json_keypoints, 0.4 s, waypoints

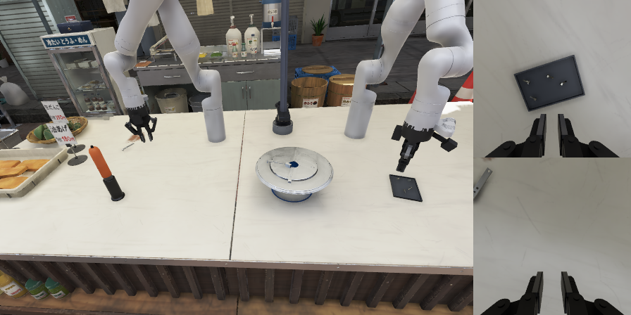R 210 -608 107, 1 0 -100, -29 96 0, 23. L 415 343 95, 0 0 -100, 82 -58 0, 14. Camera 1041 -112 574, -81 -11 -58, -8 99 -8
{"right": {"points": [209.2, -608.4, 227.2, 216.4, -628.2, 107.2, 203.9, -587.6, 107.3]}, "left": {"points": [415.2, 343.0, 214.5, 429.1, 333.4, 94.5, 400.9, 353.3, 94.6]}}

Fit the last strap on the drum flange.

{"right": {"points": [163.7, -740.6, 213.8, 160.3, -761.1, 93.8, 168.9, -719.5, 93.9]}, "left": {"points": [415.3, 342.8, 214.7, 429.1, 333.3, 94.6, 400.9, 353.2, 94.8]}}
